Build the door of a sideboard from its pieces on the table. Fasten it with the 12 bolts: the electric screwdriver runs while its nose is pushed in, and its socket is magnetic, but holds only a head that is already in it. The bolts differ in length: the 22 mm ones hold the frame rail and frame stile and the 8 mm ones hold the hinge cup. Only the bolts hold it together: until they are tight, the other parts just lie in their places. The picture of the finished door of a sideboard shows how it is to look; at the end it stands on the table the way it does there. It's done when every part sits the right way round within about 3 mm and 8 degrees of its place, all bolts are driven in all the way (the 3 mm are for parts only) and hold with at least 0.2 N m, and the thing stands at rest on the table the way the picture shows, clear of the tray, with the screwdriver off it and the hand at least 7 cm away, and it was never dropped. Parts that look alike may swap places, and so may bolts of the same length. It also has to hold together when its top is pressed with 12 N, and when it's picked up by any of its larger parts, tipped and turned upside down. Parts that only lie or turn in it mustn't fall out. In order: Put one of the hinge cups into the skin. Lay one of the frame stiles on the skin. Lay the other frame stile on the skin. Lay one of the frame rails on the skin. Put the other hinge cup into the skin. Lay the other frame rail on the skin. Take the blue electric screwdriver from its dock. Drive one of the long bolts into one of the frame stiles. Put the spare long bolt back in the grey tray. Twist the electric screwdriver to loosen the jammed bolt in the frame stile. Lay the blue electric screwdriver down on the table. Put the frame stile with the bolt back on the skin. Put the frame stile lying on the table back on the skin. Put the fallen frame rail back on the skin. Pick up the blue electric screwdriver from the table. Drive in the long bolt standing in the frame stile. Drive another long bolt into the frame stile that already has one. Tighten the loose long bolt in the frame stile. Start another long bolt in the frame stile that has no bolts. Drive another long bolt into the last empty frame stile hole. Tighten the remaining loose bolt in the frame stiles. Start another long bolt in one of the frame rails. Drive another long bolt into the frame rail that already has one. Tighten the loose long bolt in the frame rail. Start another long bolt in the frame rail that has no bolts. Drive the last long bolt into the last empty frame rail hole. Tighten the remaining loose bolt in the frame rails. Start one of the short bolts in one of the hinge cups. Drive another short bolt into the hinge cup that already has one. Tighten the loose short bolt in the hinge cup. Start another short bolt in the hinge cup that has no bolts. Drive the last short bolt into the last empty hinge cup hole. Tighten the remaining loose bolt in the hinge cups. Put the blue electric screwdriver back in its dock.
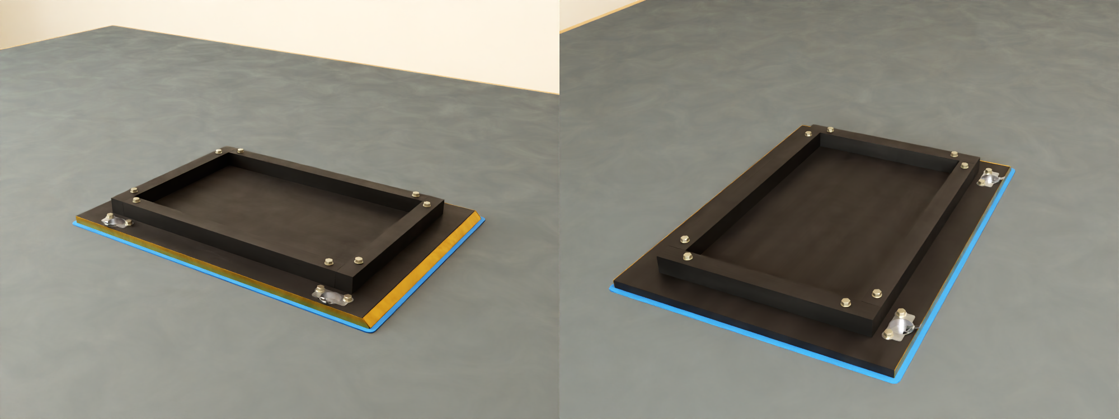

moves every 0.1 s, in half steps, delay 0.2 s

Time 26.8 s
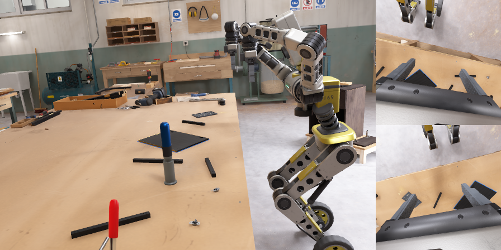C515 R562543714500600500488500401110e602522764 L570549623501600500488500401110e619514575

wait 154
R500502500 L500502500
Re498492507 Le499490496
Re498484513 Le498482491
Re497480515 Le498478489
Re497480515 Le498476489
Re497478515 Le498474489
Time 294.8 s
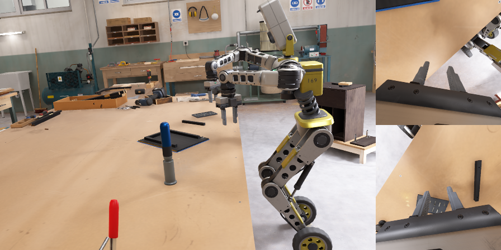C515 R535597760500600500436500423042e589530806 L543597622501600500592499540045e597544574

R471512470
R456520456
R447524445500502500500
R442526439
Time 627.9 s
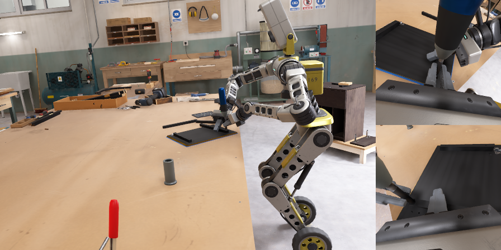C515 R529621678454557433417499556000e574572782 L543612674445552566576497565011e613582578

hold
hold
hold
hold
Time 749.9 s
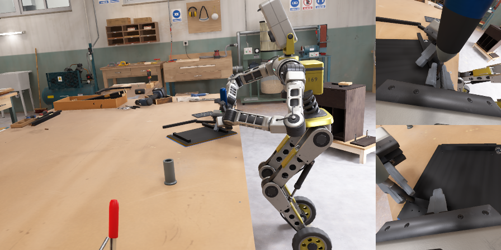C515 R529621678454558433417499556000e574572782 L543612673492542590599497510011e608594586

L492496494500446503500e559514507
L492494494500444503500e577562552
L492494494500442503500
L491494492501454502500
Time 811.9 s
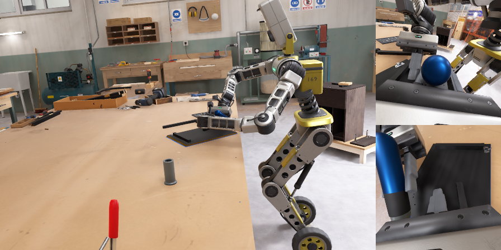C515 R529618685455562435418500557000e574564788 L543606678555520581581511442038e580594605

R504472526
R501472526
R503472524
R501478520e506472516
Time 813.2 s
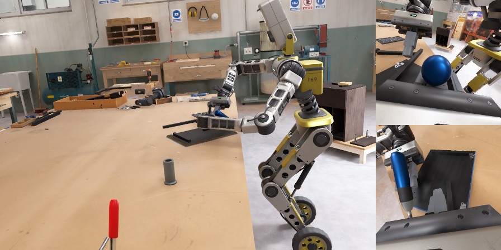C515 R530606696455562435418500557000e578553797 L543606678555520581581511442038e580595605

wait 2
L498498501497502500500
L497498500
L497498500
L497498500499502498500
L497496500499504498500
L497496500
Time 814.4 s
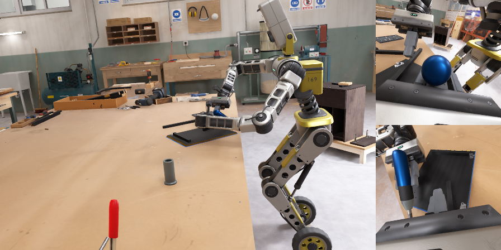C515 R530606696455562435418500557000e578553797 L542606678558522579579509440038e577594606

L497496500
L497494500499502498500
L497494500
R500500500 L497494500499502498500
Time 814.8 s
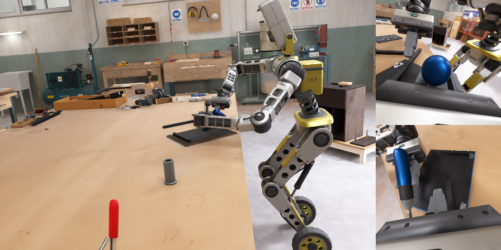C515 R530606696455562435418500557000e578553797 L542605678560521577578507438038e576593608

L497496500
L496496501
L493496501
L491494502
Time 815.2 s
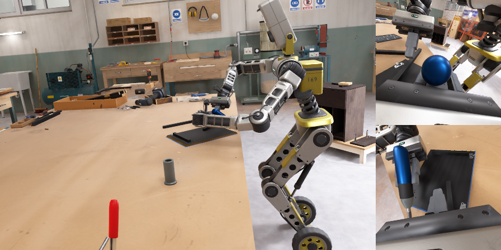C515 R529606696455562435418500557000e578553797 L541605678561522577577506437038e575593608

L491494502
L491496502
L493496501
L493494501
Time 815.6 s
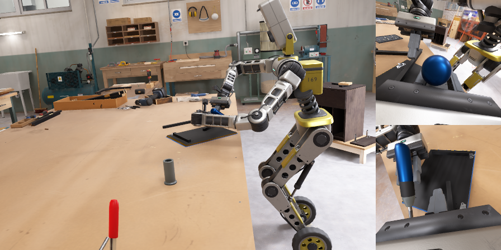C515 R529606696455562435418500557000e578553797 L539604678561522576577506437038e573592610

L493494501
L493496501
L493496501
L493494501
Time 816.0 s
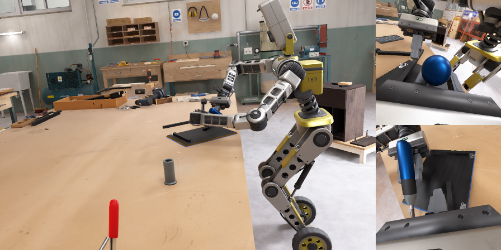C515 R530606696455562435418500557000e578553797 L538603679561522577578506437038e572592611

L493494501
hold
L497496500
hold
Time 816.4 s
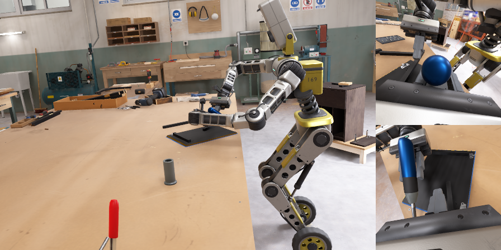C515 R530606696455562435418500557000e578553797 L536602679561522576577506437038e571591612

hold
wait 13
L500498500500502500500
hold
hold
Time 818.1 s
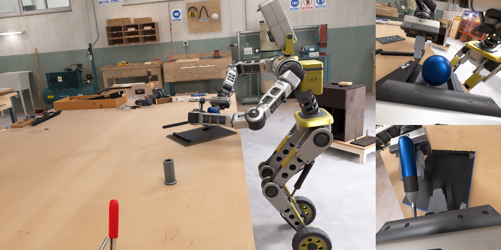C515 R529606696455562435418500557000e578553797 L536602679561522577577506437038e570591612

hold
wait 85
R500498500500500500540
R500492500500500500540
R500484500500500500540
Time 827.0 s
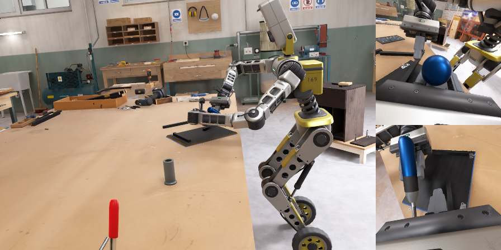C515 R530606696455562435418500557000e578553797 L536602679561522576577506436038e570590612

R500476500500500500529
R502472499502502499500
R507478496505504496500
R516488488506506492500
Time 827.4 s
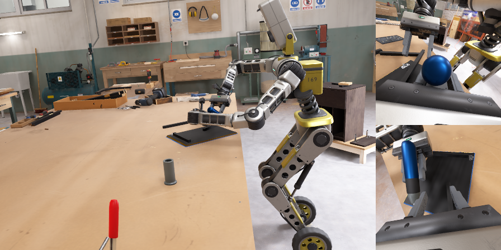C515 R529604696455562435418500557056e578550797 L536602679561522576577506436038e570590612

R522498483511510491500
R528504481514512488500
R530506482514514488500
R530506482512514487500
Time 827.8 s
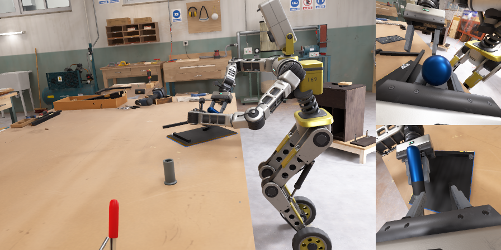C515 R532600695455566439420501560062e576547795 L536602679561522576577506436038e570590612

R527506479514514488500
R527504476514514488500e477480452
R527504479514514488500
R522504483512512490500
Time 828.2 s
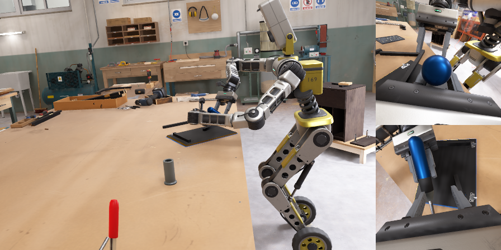C515 R538602690456576452428502569062e572546787 L536602679561522576577506436038e570590612

R516504488508508493500
R510500494505506496500
hold
hold
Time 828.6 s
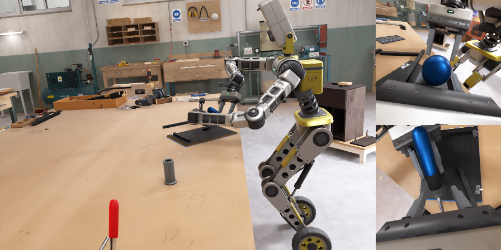C515 R543602687458582462433501575062e568543778 L536602679561522576577506436038e570590612

hold
hold
R502500499
hold
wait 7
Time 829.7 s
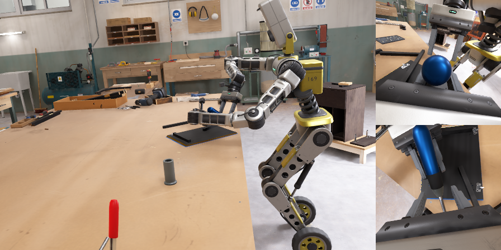C515 R544602686458583464435501576062e568542777 L536602679561522576577506436038e570590612

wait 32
R500500500500500500494
R499502498
R496506495
R493514492500498503500
R491520489
R488522489
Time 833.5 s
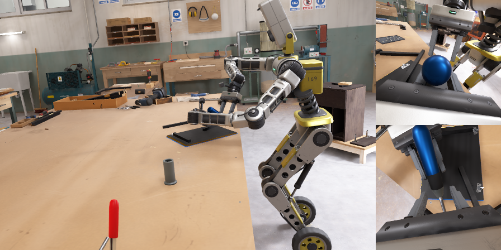C515 R544603686458583464435501576056e568543776 L536602679561522576577506436038e570590612

R488520489498500501500
R489520491
R491520492
R492516494501498502500
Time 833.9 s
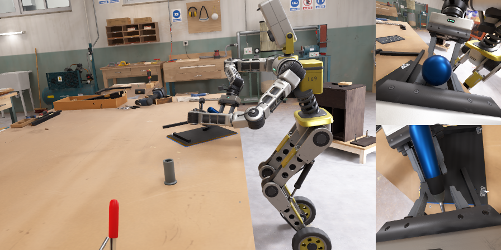C515 R541607683458583463434500575056e567546774 L536602679561522576577506436038e570590612

R495512494
R496510495
R495510497
R495508497
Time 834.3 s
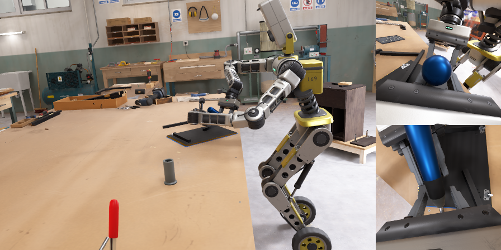C515 R540611682457582463433499575056e566549772 L536602679561522576577506436038e570590612

R497504497
hold
R500500500
R500500500500500500460
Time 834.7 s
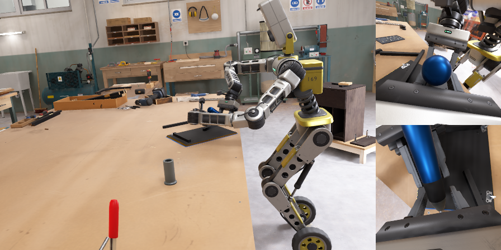C515 R539613681457582463433499575056e566550772 L536602679561522576577506436038e570590612

R500500500500500500460
R500500500500500500460
R500500500500502500490 L501500502
R500500500500500500490
R500498500498500501490
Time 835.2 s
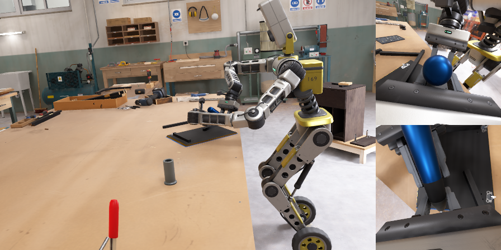C515 R539613681457582463433499575035e566550771 L536602679561522576577506436038e570590613

R500498500
hold
hold
hold
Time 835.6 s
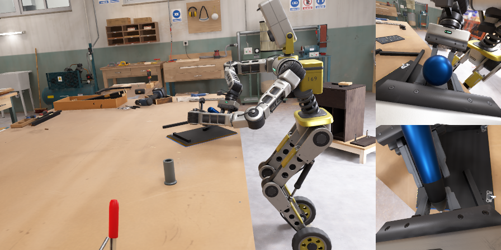C515 R539613681457582463433499575035e566550772 L536602679561522576577506436038e570590613

hold
hold
L500498500502498499500
hold
hold
L500500500500500500532
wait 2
R500498500
L500500500
